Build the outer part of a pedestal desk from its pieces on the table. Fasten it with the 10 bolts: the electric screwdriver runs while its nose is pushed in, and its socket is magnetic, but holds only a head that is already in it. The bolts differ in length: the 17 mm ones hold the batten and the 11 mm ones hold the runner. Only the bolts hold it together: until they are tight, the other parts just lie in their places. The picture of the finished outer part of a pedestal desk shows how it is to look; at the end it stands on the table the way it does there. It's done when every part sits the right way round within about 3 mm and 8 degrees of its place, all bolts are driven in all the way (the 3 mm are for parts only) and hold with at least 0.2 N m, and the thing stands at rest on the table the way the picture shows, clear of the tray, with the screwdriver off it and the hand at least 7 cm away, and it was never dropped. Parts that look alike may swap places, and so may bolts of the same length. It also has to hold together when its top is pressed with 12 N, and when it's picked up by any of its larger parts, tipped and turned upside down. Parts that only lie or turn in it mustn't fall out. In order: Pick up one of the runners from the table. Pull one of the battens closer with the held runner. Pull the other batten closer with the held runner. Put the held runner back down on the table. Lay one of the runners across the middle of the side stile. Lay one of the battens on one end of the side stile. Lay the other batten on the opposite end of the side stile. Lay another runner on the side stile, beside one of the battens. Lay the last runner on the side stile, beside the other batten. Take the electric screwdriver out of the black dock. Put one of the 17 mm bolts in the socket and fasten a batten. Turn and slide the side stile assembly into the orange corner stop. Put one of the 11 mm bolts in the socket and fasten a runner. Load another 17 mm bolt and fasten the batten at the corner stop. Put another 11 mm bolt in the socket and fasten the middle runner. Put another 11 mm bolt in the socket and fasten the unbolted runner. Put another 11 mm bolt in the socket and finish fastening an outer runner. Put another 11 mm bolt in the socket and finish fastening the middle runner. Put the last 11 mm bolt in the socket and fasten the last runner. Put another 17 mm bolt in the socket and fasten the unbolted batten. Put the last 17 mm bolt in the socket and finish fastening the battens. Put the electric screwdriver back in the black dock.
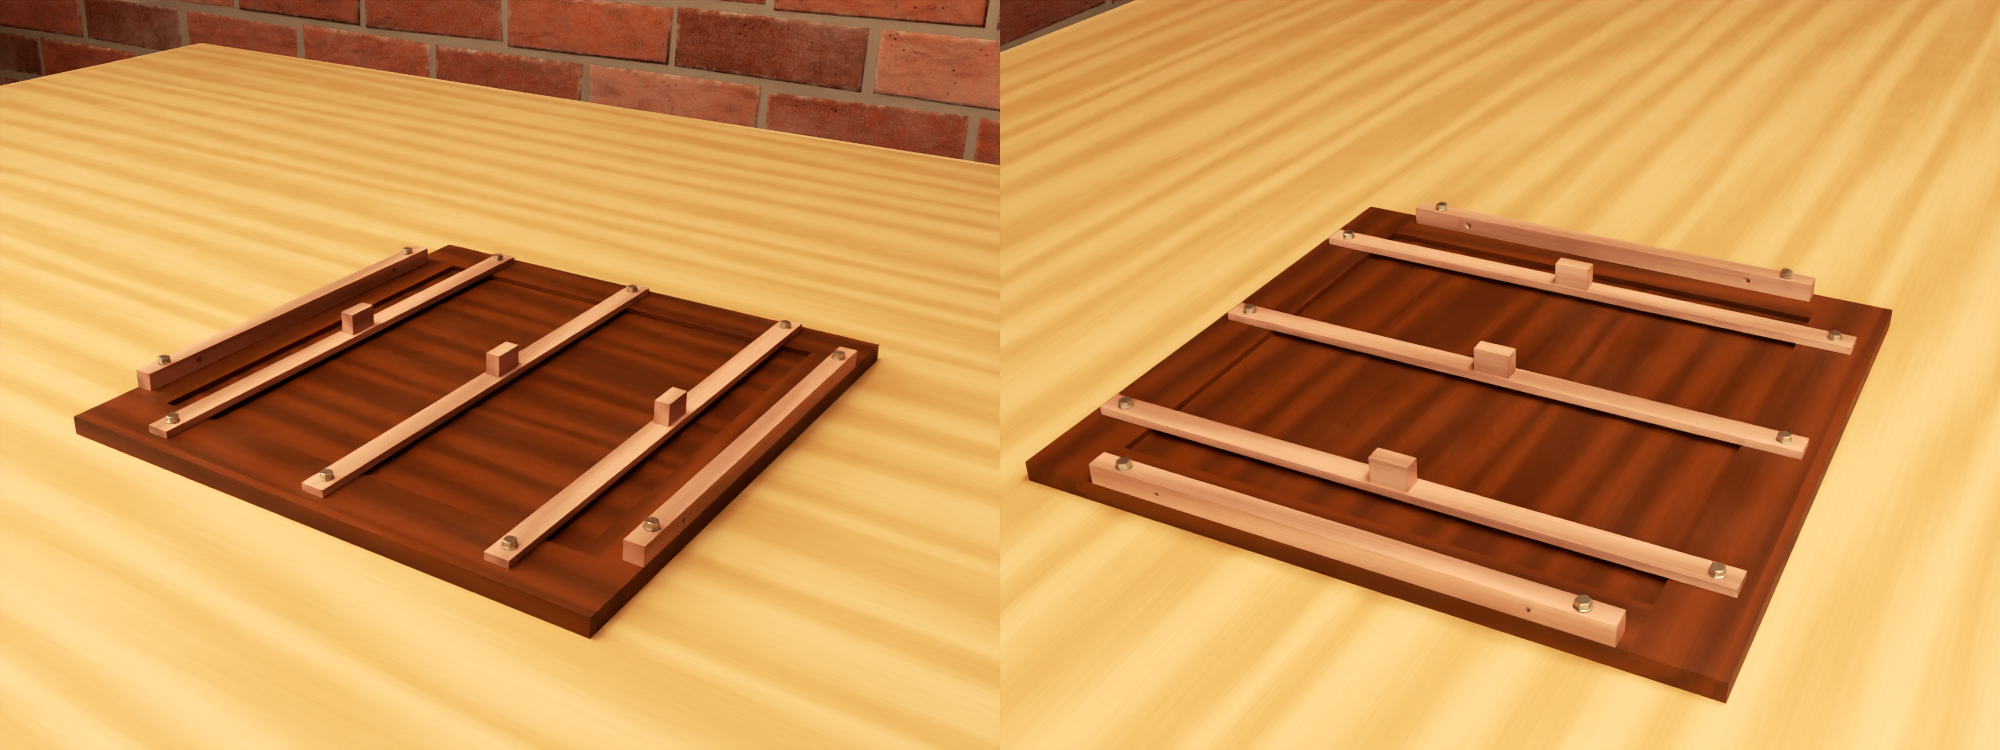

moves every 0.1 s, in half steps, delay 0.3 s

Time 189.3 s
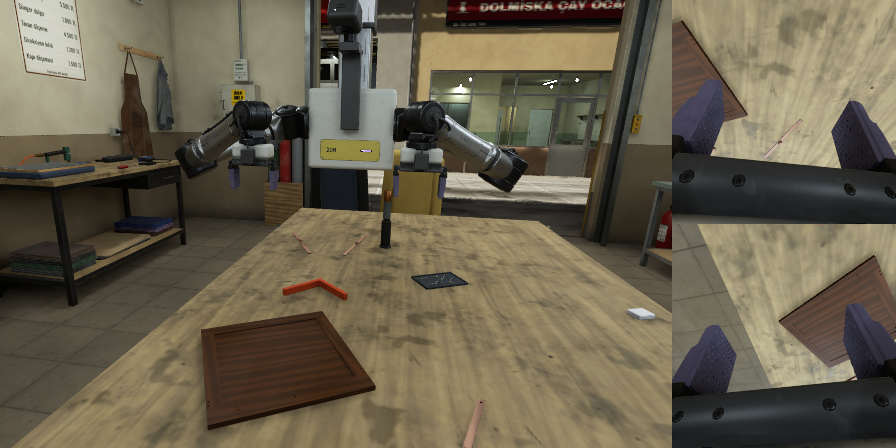C515 R448540500500600500599500484094e393527550 L550539478500600500599500484094e616526514

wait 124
L500498500
L501490499500498500500e504488498
L505484497497492500500e510478498
L516482488494484500500e521468500
L530486481493476502500e533462508
L546490469492464503500e545456516
L560502460488452505486e555452525
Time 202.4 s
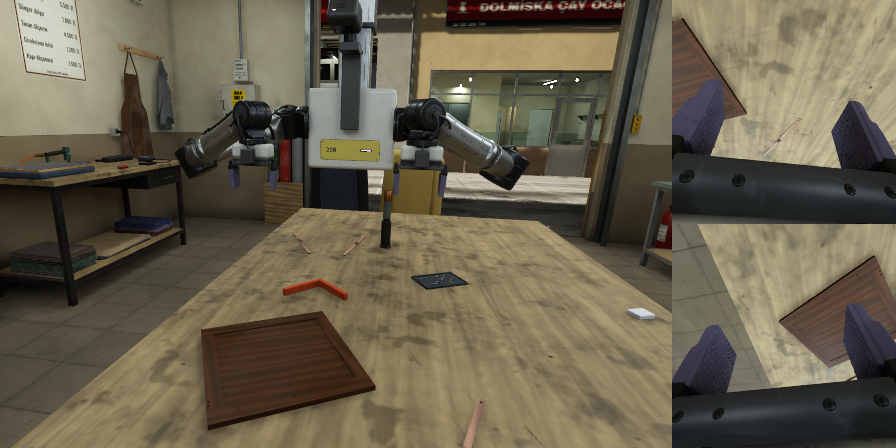C515 R447540500500600500599500484094e393527550 L551537478500600498599500487094e618522514

L573520450485444505500e559462533
L583530445483440507465
L586536445484438509500
L586540448482436511460
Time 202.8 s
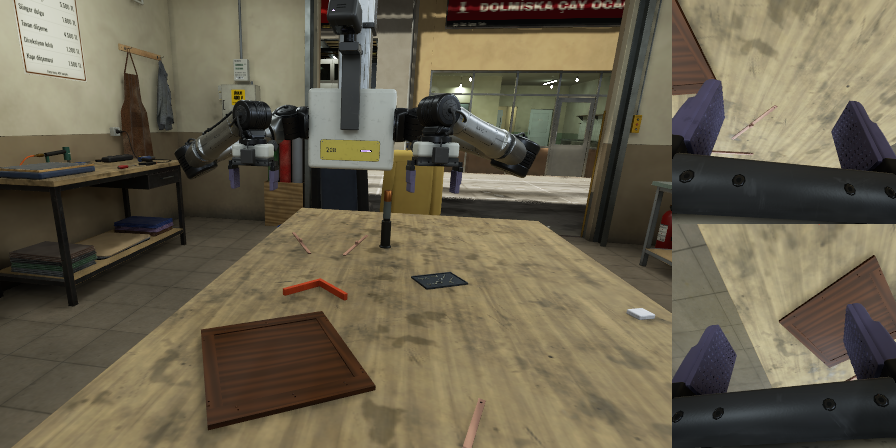C515 R448540499500600500599500484094e393527550 L561536471499600491599502516094e628513519

L590538449480434514460
L592540451480434517462e539508540
L592542453481434518500
L591544458481434521500
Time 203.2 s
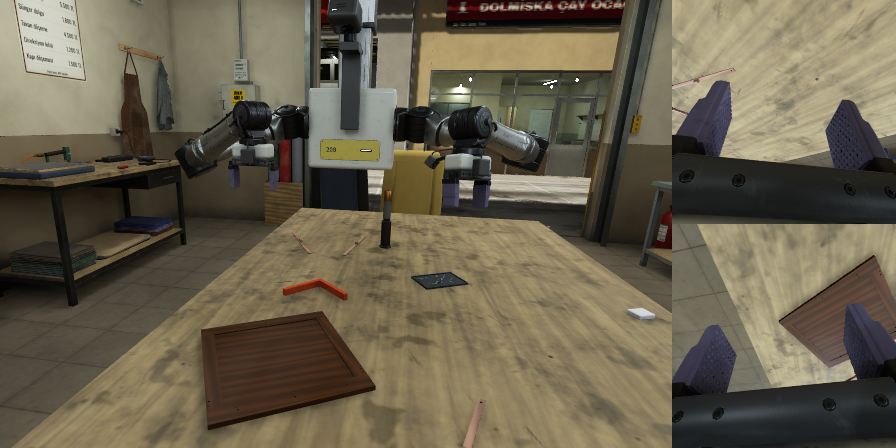C515 R448540500500600500599500484094e393527550 L579544459499598479582513556073e637515527

L588546463482436524500
L587546468480436525500
L587548471480436528500
L589550472479434532500
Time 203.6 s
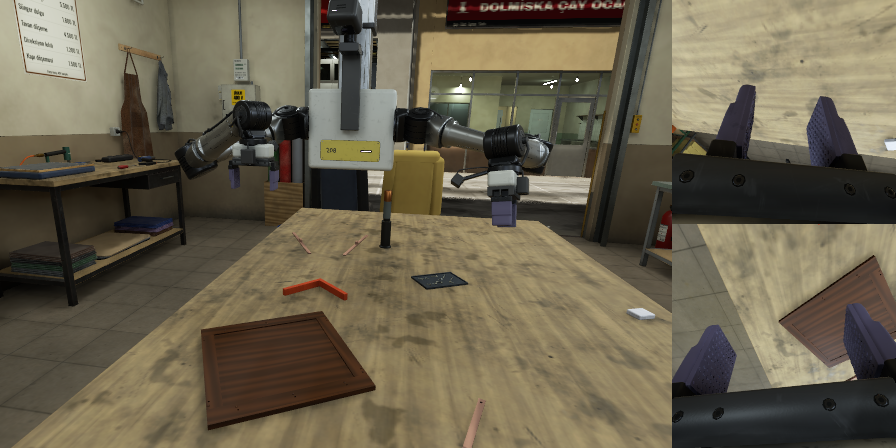C515 R448540500500600500599500484094e393527550 L598552450499594465544532584040e644518535

L589550478479436535500
L588550482480436538500
L588554485480436538500e516510533
L586558488480438541500
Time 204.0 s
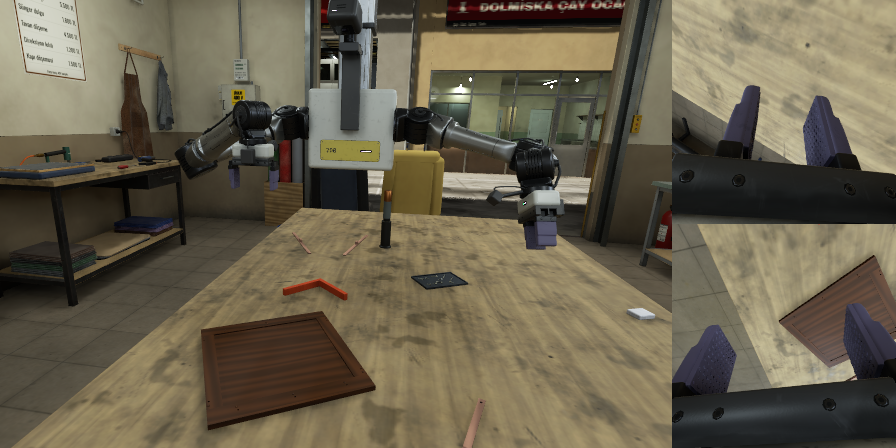C515 R448540500500600500599500484094e393527550 L616562444499588452495548588040e648521542

L583560494480440544500
L582560498479442548500
L581562505480444549500
L580564509480446549500
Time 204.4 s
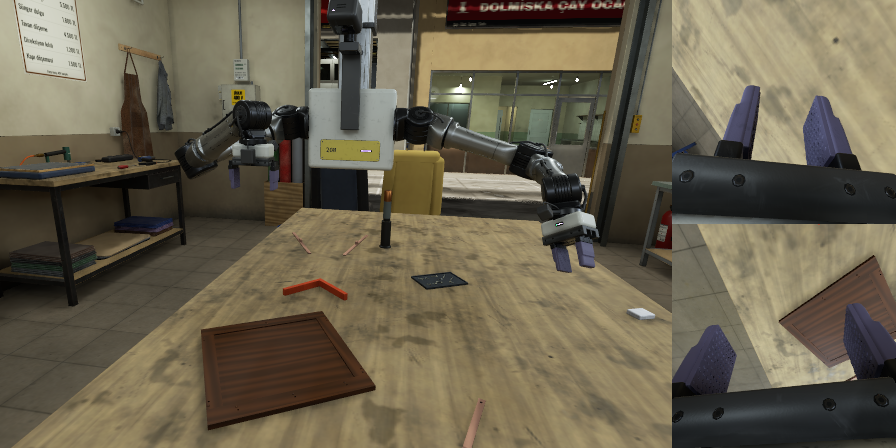C515 R448540500500600500599500484094e393527550 L634573441499580440446550567040e651524548

L577564515480448552500
L575560518482452551500
L566552516483460544500
L552542511486468533500
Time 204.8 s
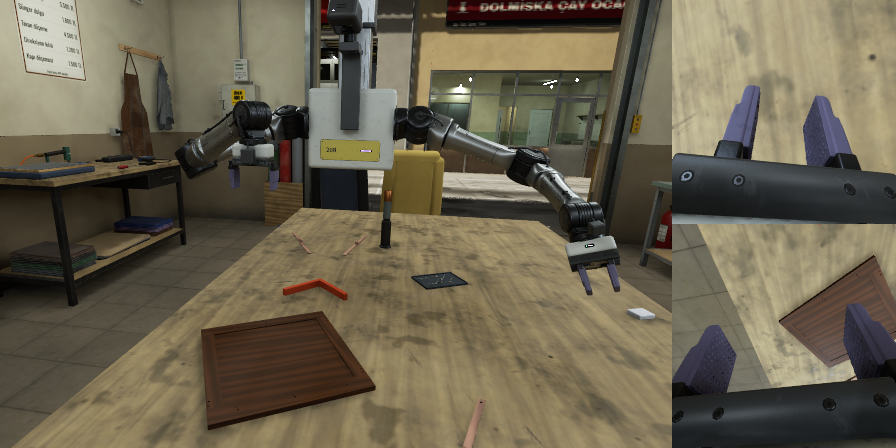C515 R448540500500600500599500484094e393527550 L651586442498570429411531533040e651530553

L534530506490478523500
L520518504495488514500
L509508502
hold
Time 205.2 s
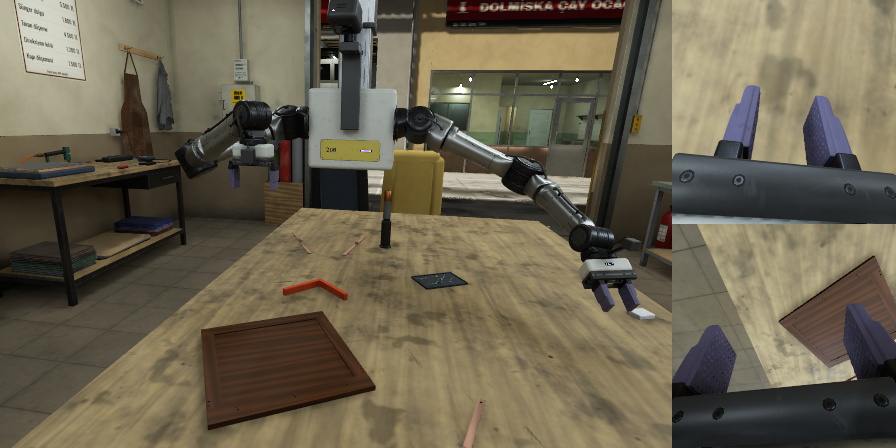C515 R448540500500600500599500484094e393527550 L663595445499561421400505505040e649537555

L500500500500500500500
hold
L500500500
hold
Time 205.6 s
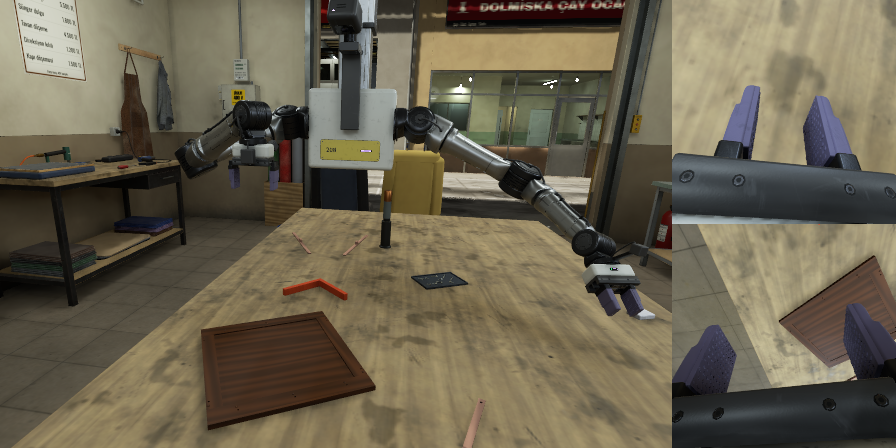C515 R448540500500600500599500484094e393527550 L665597445499560420400500501040e649538555

B500500498
B500501489
B500502475
B500503460
B500504447
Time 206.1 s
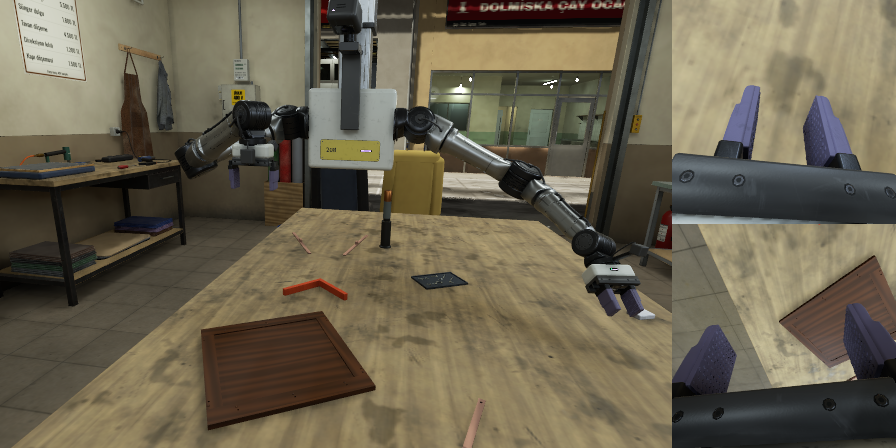C515 R447540500500600500598500483094e392527551 L664597444498560420400500502040e648538554

B500505437
B499505429
B499505424
B499505423
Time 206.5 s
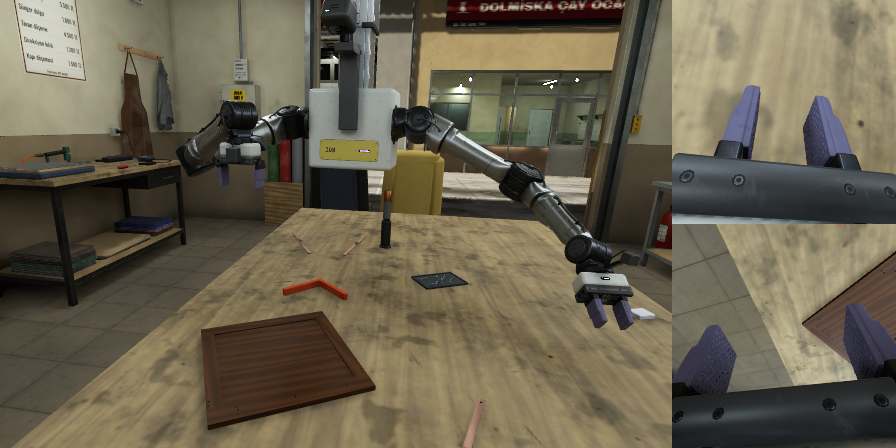C515 R433540511500600500595500469094e386527569 L640597424487560421401500516040e640538536

B499506426
B498505431
B498504439
B499503450
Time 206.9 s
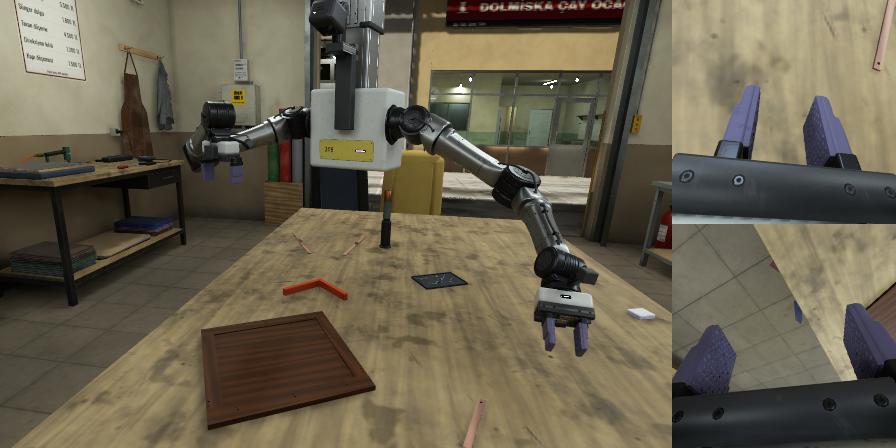C515 R415540531500600500586500449094e382527598 L598597402470560426407500537040e623538511

B499503464
B499501479
hold
hold
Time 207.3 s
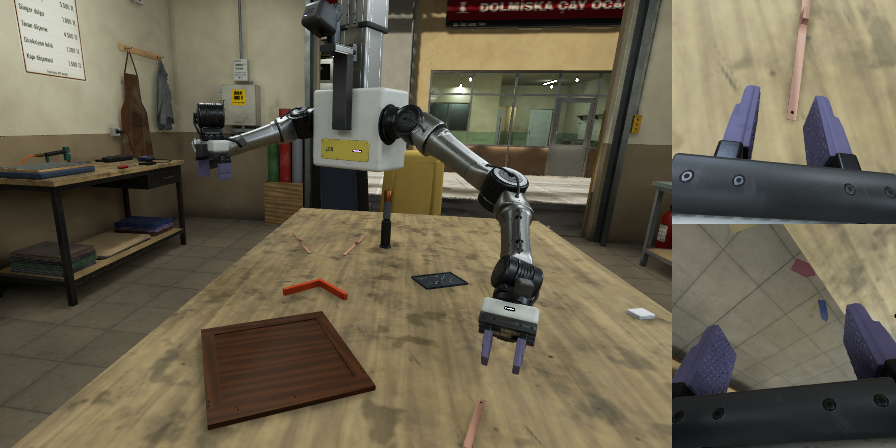C515 R406540548500600500578500437094e384527619 L567597392460560431414500551040e608538496

hold
hold
hold
hold
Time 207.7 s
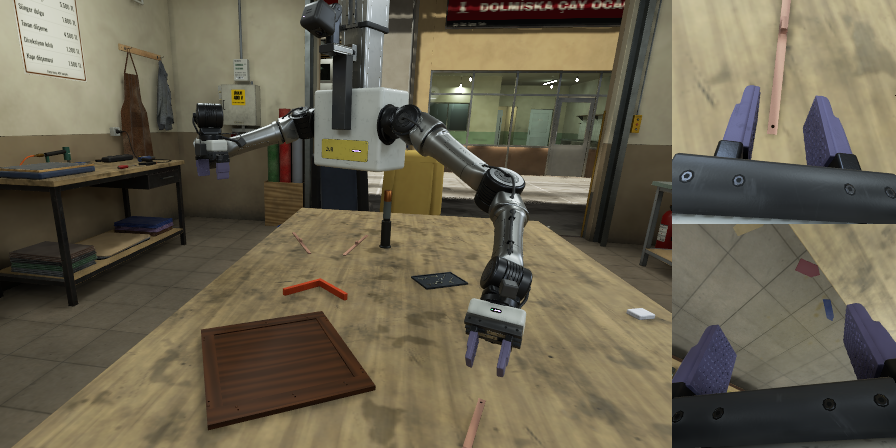C515 R405540549500600500577500436094e384527621 L565597392459560432414500552040e607538495

hold
hold
hold
hold
hold
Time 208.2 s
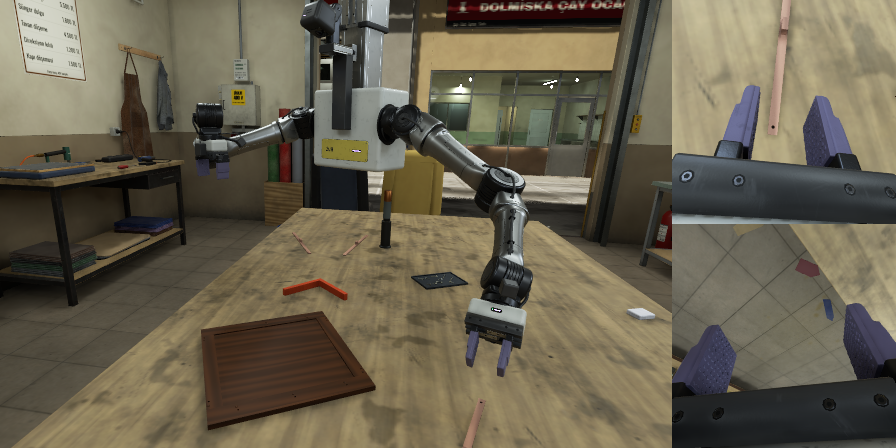C515 R405540549500600500577500436094e384527621 L565597392459560432415500552040e607538495

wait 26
L500500500500500500497
L500506500500500500507
L499512499500500500490
L497526495
L495540490500498500488
L495548490
L497546492500498500489
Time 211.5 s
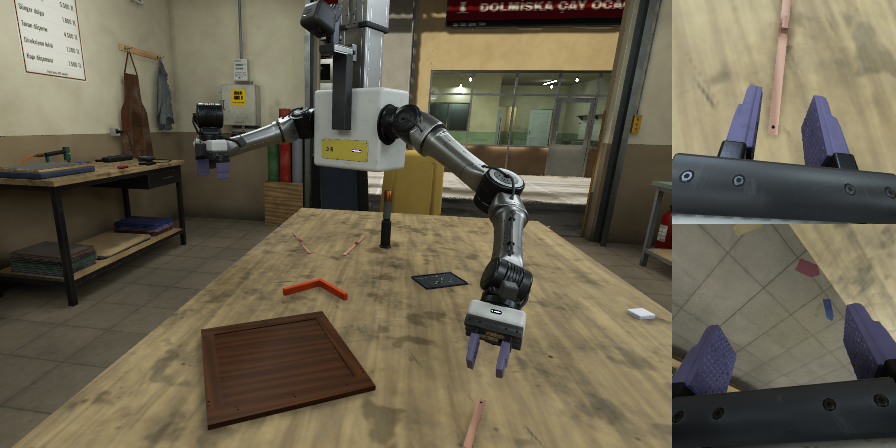C515 R405540549500600500577500436094e384527621 L565599392459560432415500552037e605540495

L498536493
L498524496
L500512497
hold
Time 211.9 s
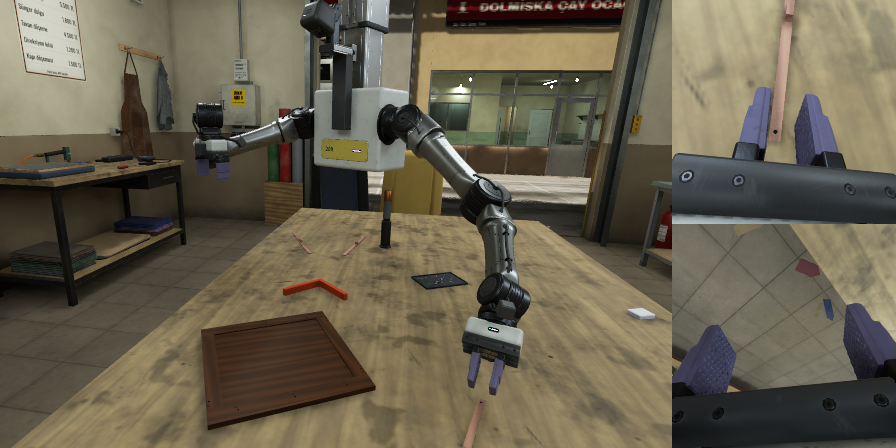C515 R405540549500600500577500436094e384527621 L564608390459560432414500551024e595548495

hold
hold
hold
hold
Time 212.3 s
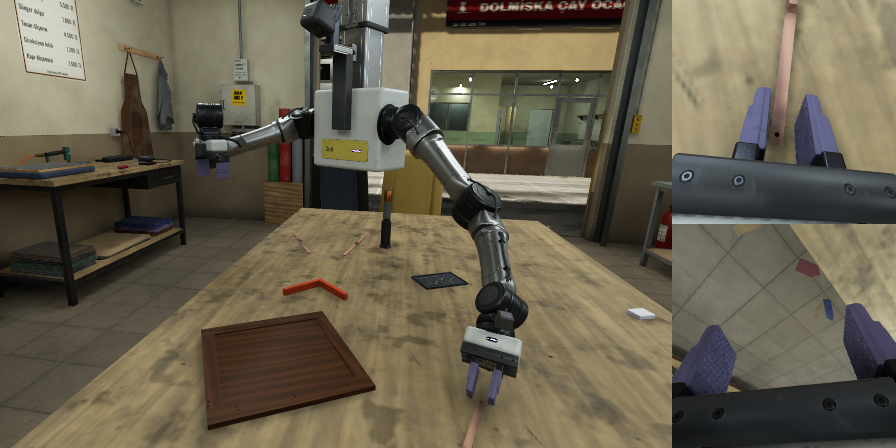C515 R405540549500600500577500436094e384527621 L564610389459560431414500551024e593549495

L500502500
L500504500
L500506500
L501508499
L501508499
L500508500
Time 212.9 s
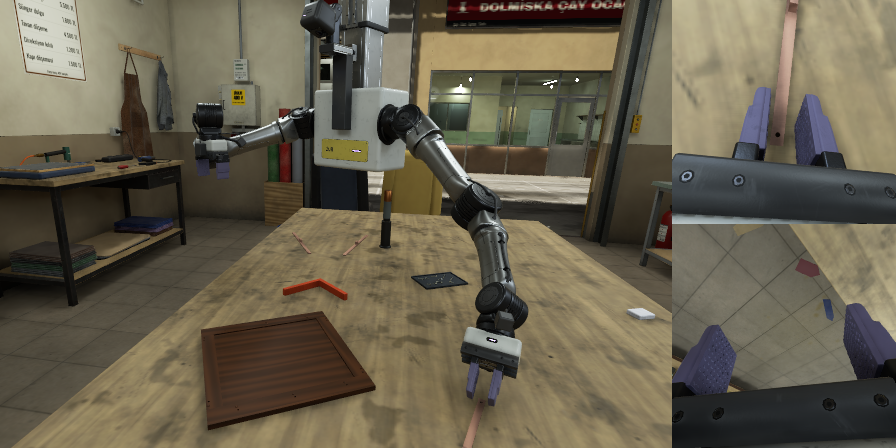C515 R405540549500600500577500436094e384527621 L564611389459560431414500551024e592549495

hold
L501506501
L500506500
L500506500
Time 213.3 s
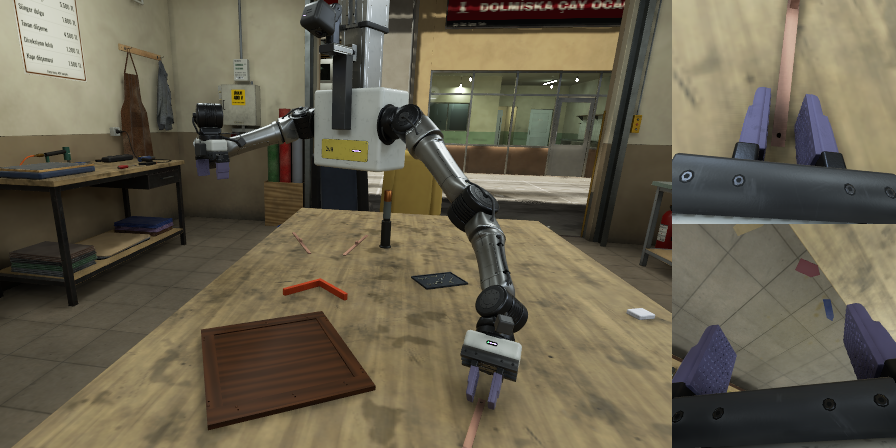C515 R405540549500600500577500436094e384527621 L564612389459560431414500551024e591550495

L500500500
hold
hold
hold
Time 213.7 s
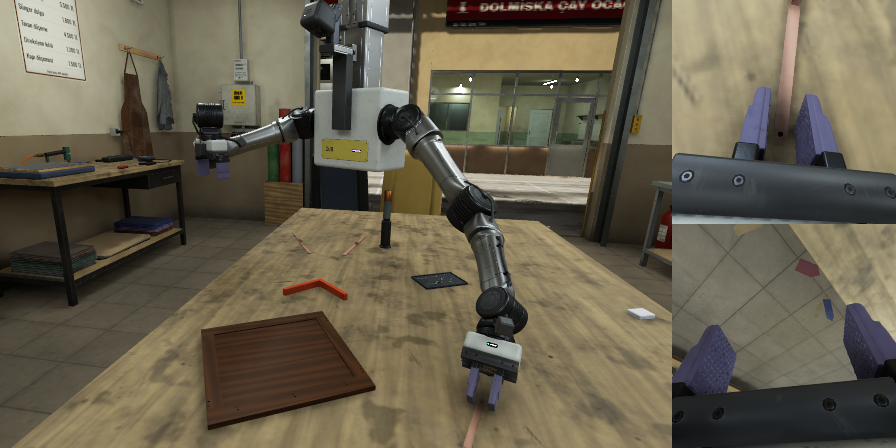C515 R405540549500600500577500436094e384527621 L564613389459560431414500551024e590551495

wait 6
L500502500500500500497
hold
hold
L500502500500500500497
hold
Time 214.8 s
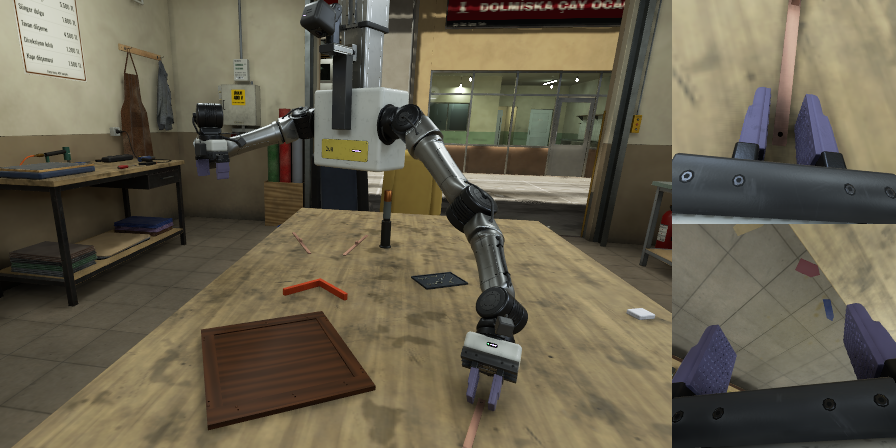C515 R405540549500600500577500436094e384527621 L564613389459560431414500551022e590551494

L497502500500498500497
hold
L497502500500500500497
hold
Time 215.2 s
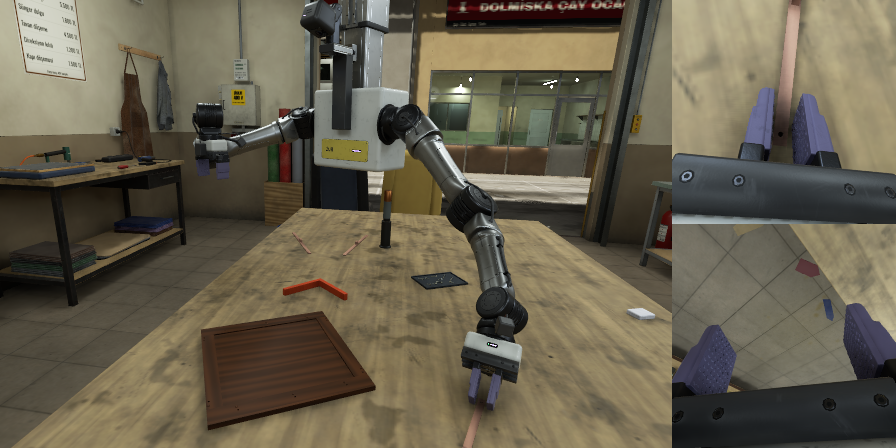C515 R405540549500600500577500436094e384527621 L565613389460560431414500551016e590551495

L500502500500500500497
hold
L500502500500500500497
hold
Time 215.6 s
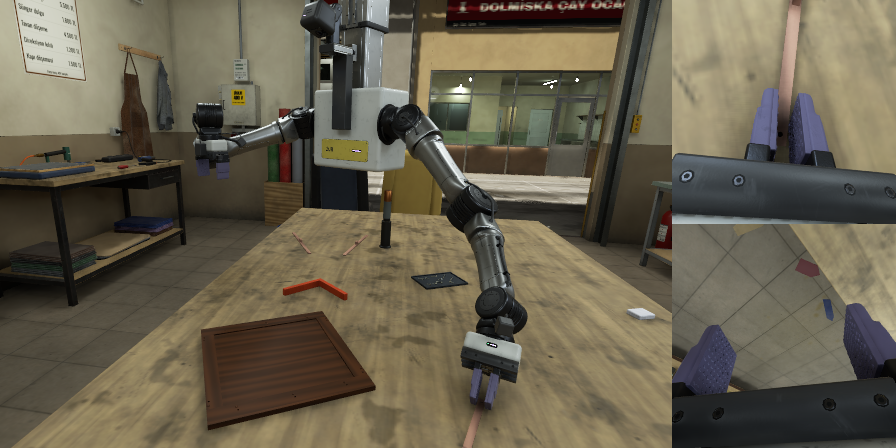C515 R405540549500600500577500436094e384527621 L564613389460560431414500550012e590551495

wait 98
L499500501
L500496500
L499488499
L501474499499500499500
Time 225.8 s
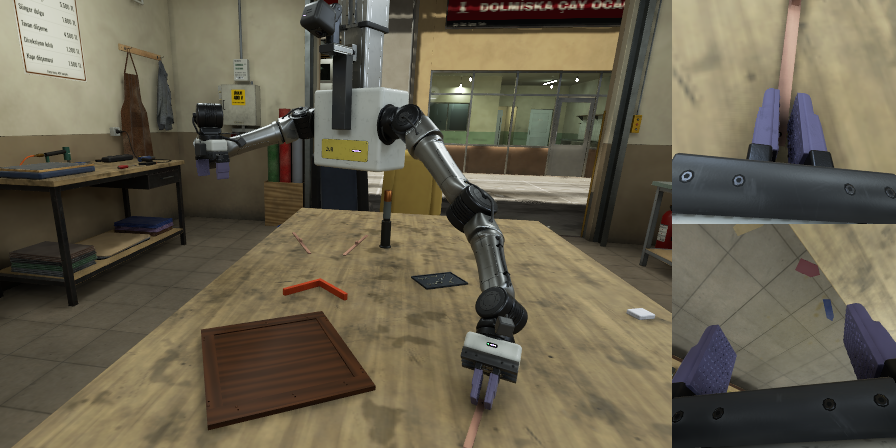C515 R405540549500600500577500436094e384527621 L564613389460560431414500550012e590551495

L504460498497502497500
L510446498495506493500
L512436495494510489500
L518432495490514481500
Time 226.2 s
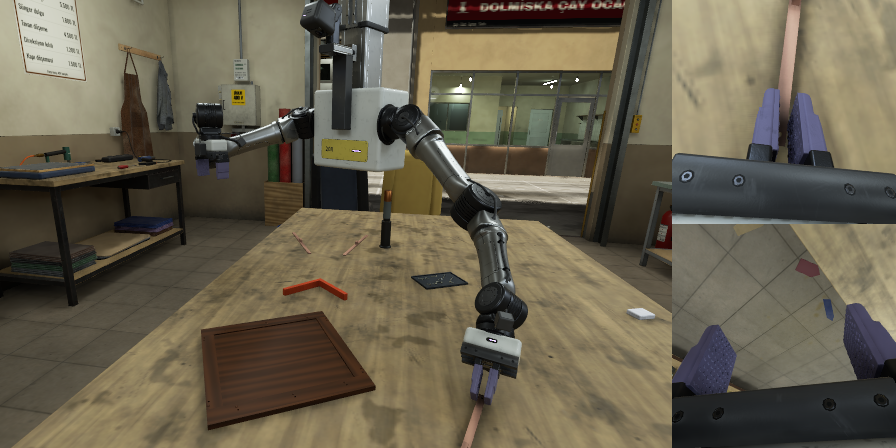C515 R405540549500600500577500436094e384527621 L565608389460560431414501551012e595548495

L521430494486518474500
L525430496483524468500
L527432497481528464500
L525434496479530460500
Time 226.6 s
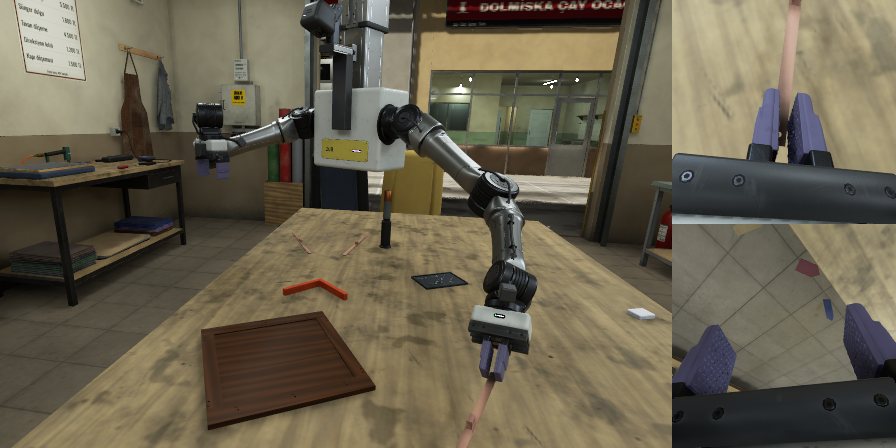C515 R405540549500600500577500436094e384527621 L568595388462560430420516558012e605538494

L524436494478530459500
L525438493480530459500
L528442495480530459500
L529442494480532459500
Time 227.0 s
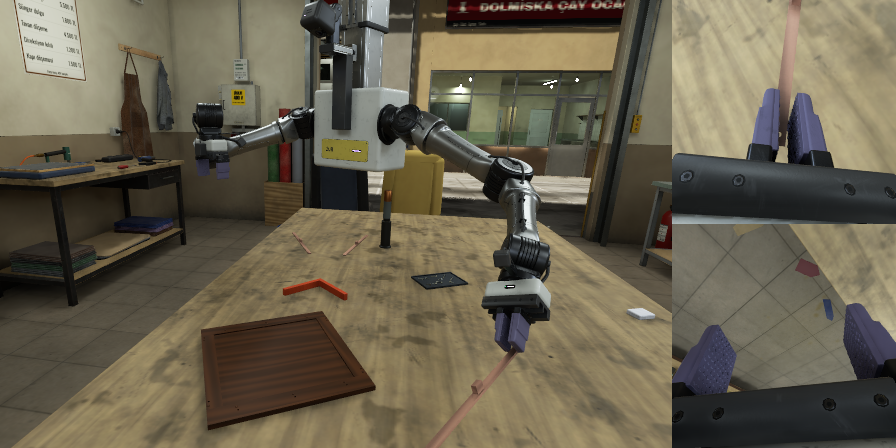C515 R405540549500600500577500436094e384527621 L573581387464560429442545568012e612529494

L529444494480532459500
L528446493480530459500
L527448494480530459500
L527450494480530459500
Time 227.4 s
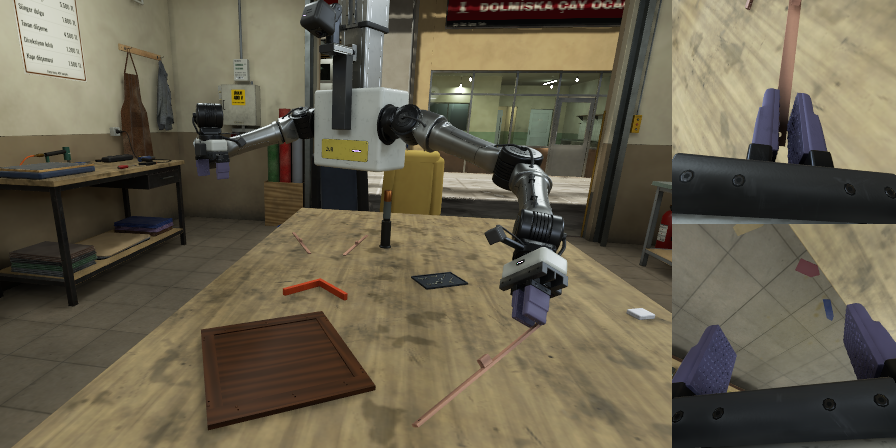C515 R405540549500600500577500436094e384527621 L579569386466561428474567569012e617521495

L528452493480528459500
L528456495482528457500
L530458497483528456500
L530462497485528457500
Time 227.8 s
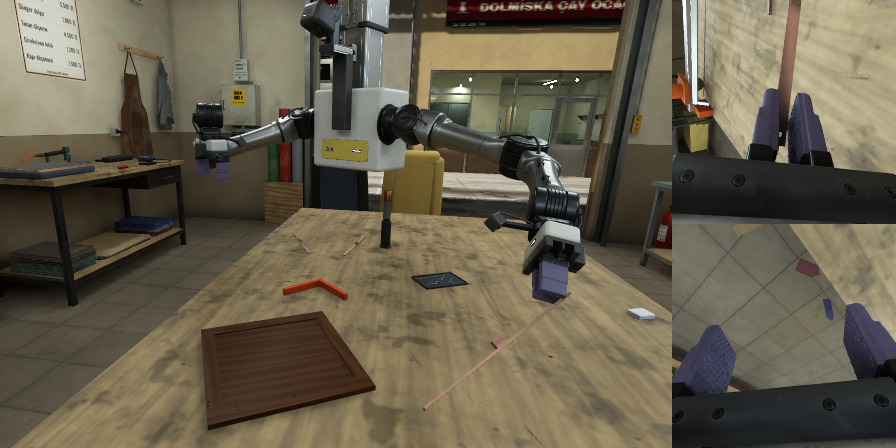C515 R405540549500600500577500436094e384527621 L585558385469560426511579560012e620515496

L530462497485528457500
L531464495485528457500
L532464494485528457500
L531466495485528457500
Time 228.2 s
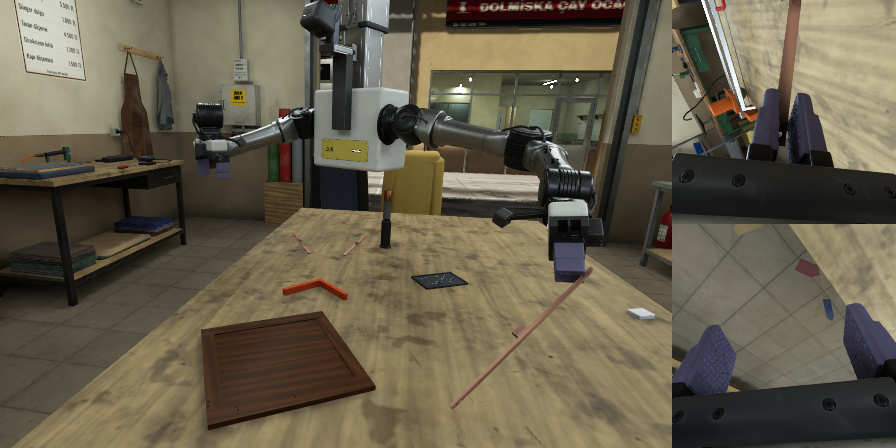C515 R405540549500600500577500436094e384527621 L591550384473561425546576545012e623510497

L532468497486528456500
L532472497486528456500
L531474495487526457500
L531476498489526455500
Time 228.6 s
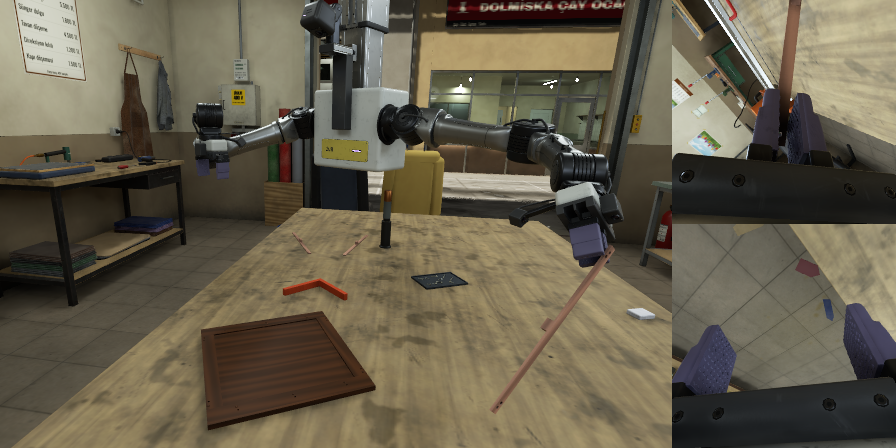C515 R405540549500600500577500436094e384527621 L597543383477560424575561525012e624506498

L532476497489526455500
L533478499489526455500
L533480499490526454500
L534482501490526454500
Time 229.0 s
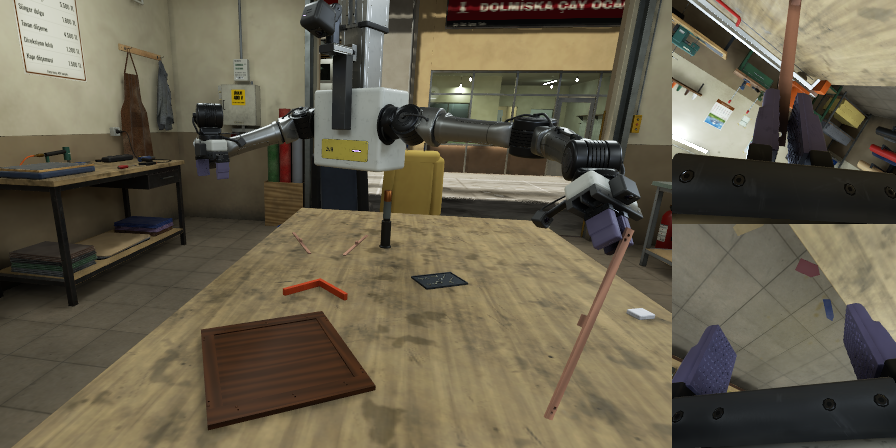C515 R405540549500600500577500436094e384527621 L604538383481560423594535505012e625503498

L535484499492524455500
L535486499493524454500
L535488499494524455500
L535488499494524455500
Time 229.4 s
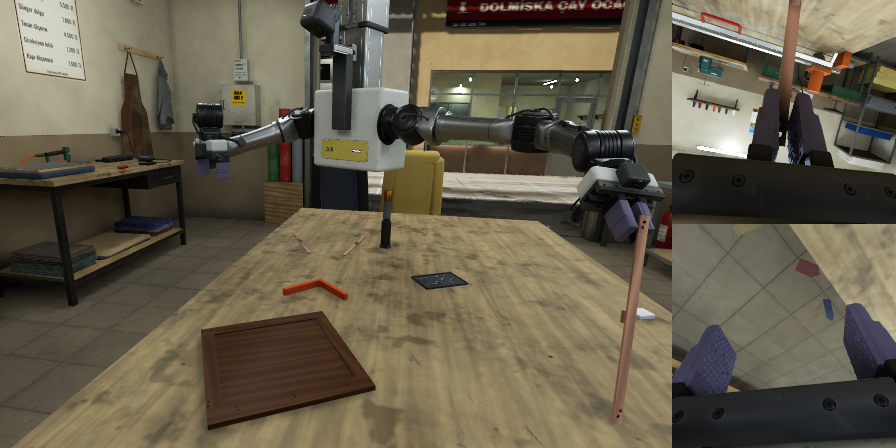C515 R405540549500600500577500436094e384527621 L611534383487560421599502485012e627500499

L538490499496524454500
L538492499496524454500
L538494499497524455500
L540496500499522453500
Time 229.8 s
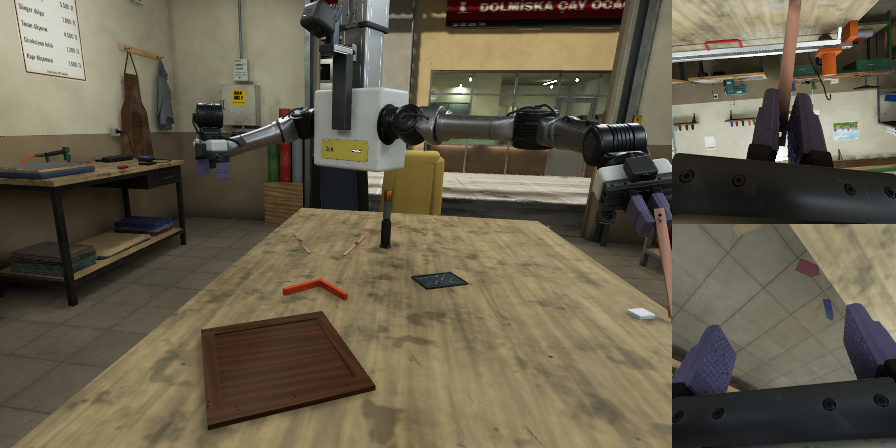C515 R405540549500600500577500436094e384527621 L618532382493560421590470469012e627498500

L538496502499522453500
L540498503501522453500
L541500502501522453500
L540500503503522454500
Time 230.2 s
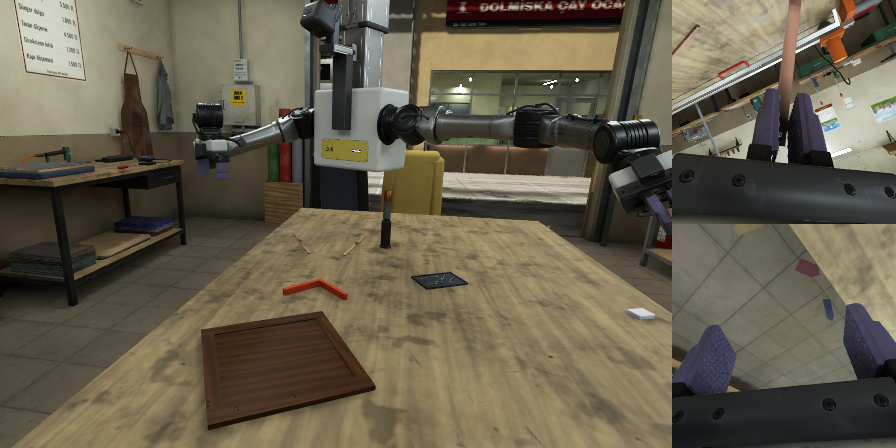C515 R405540549500600500577500436094e384527621 L626531382500560420569442456012e627497500

L540502503503520454500
L541502505504520453500
L543504506506520454500
L544504507507520456500
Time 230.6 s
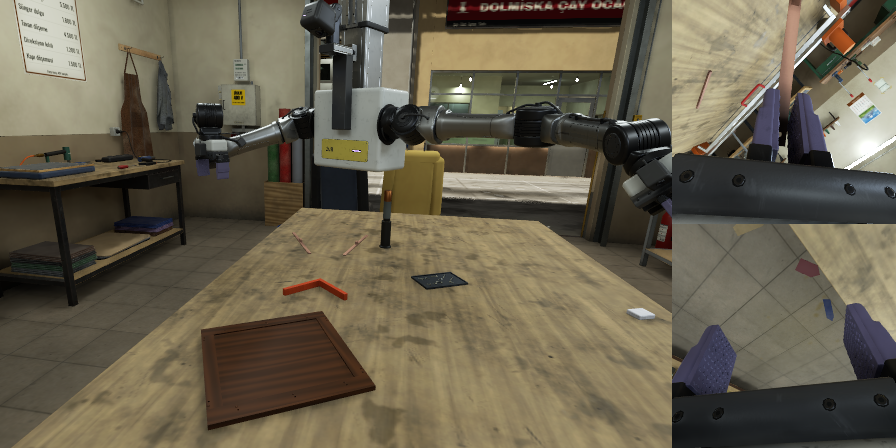C515 R405540549500600500577500436094e384527621 L635531383507561421539425446012e628496501

L542506507509520454500
L542508507510520455500
L543508509510520455500
L545510510513518455500
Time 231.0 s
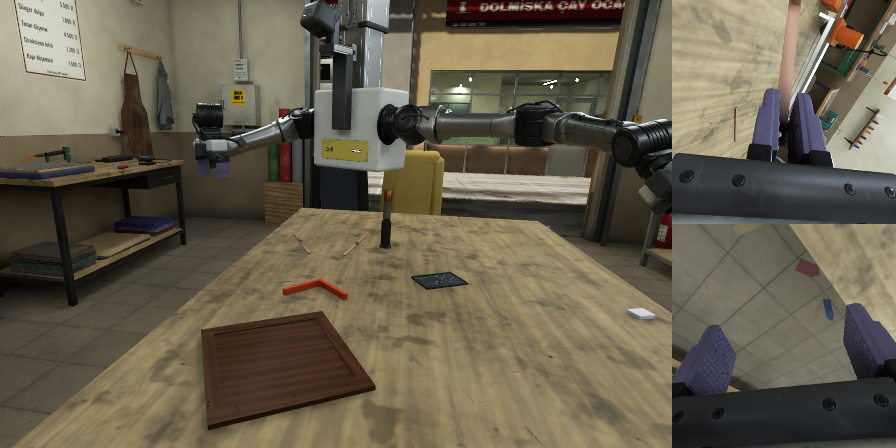C515 R405540549500600500577500436094e384527621 L644532384516561422505421439012e628496501

L543510512513518455500
L542512513514518457500
L545512516517516456500
L545514516519516458500
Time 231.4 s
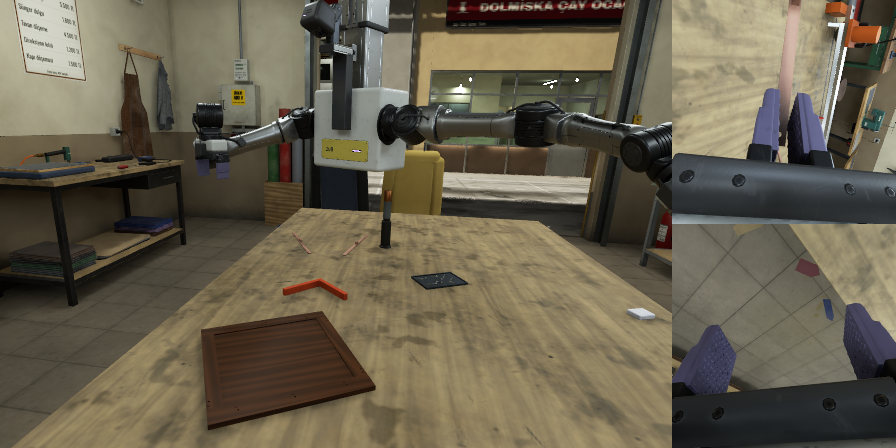C515 R405540549500600500577500436094e384527621 L653534386525561425471430434012e628496501

L545514516520516459500
L545514516520516459500
L545512519522516460500
L544512520523516462500
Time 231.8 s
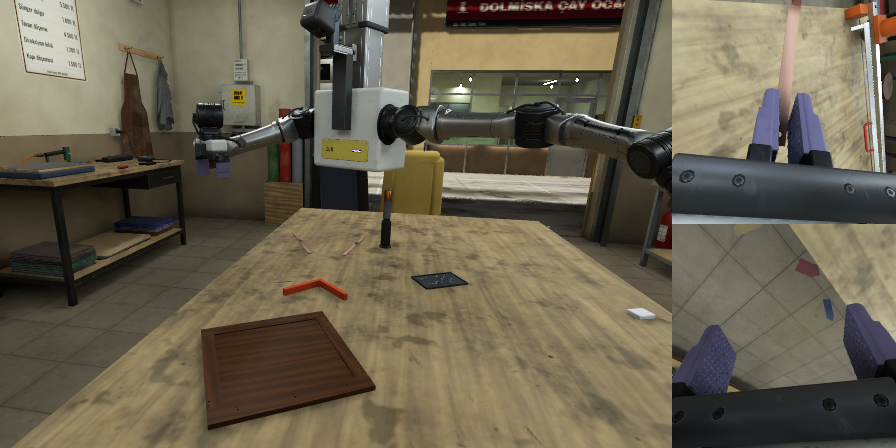C515 R405540549500600500577500436094e384527621 L662536389534561429445452432012e628496501

L544510520523514462500
L538512518522512466500
L532512515518510473500
L523508510513506482500
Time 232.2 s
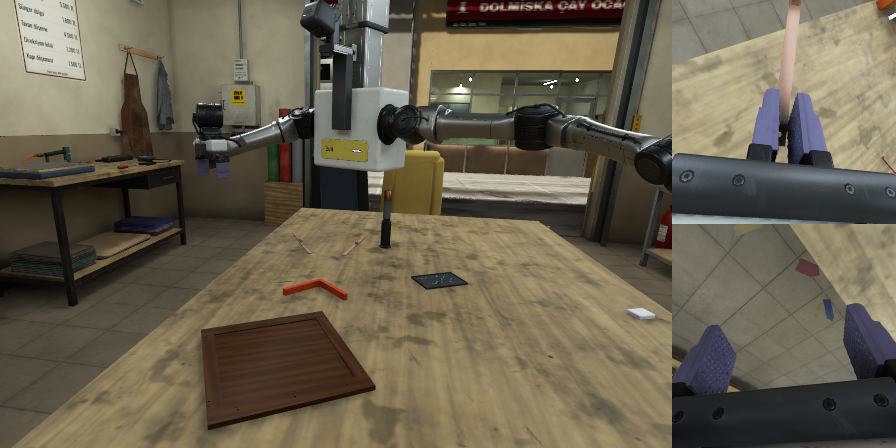C515 R405540549500600500577500436094e384527621 L671539393544561434427481434012e628498501

L513504506508504488500
L504502504504502493500
hold
hold
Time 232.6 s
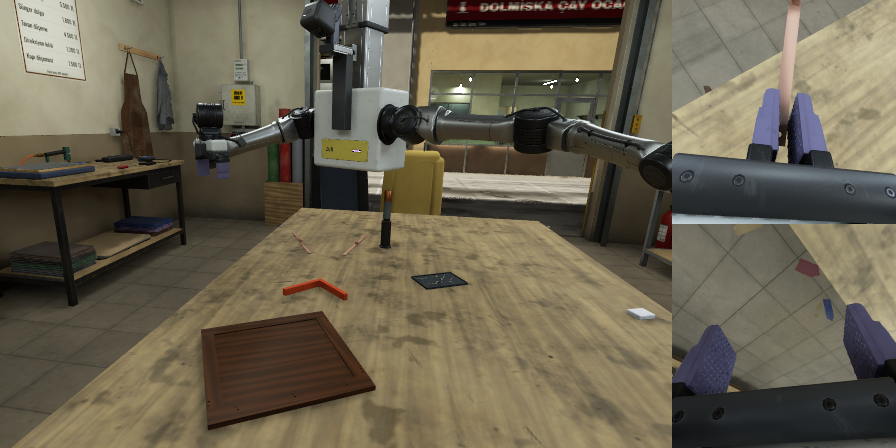C515 R405540549500600500577500436094e384527621 L676540396549561438422499437012e627499500

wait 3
B500500495
B501499485
B502497472
B503495459
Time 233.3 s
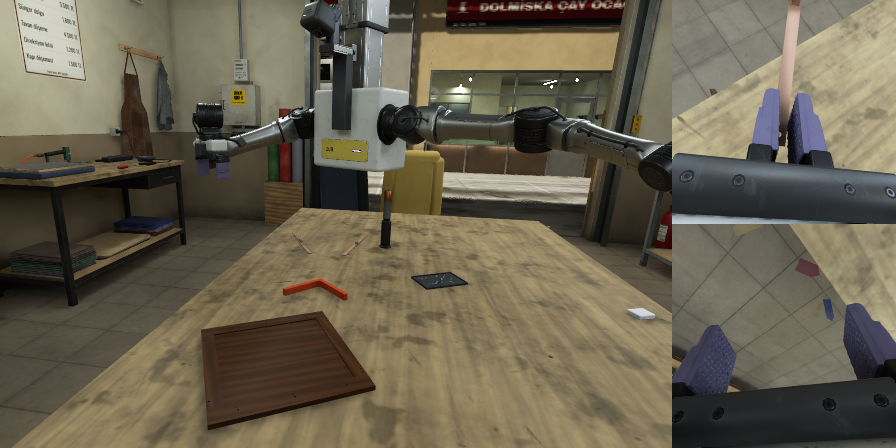C515 R405540549500600500577500436094e384527621 L676541396550560438422500437012e627499500

B504494448
B504494439
B505493431
B506493424
